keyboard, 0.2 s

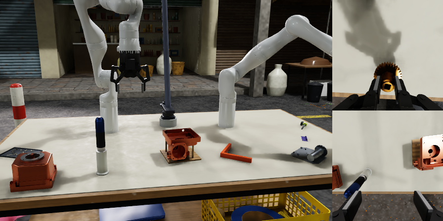R -134 206 1091, 0 100 0, 99 0 16, 85. L 827 427 1250, 1 100 0, -21 0 98, 23. Camera 513, 0 25 97, 100 0 0

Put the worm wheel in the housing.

L> r8 x11
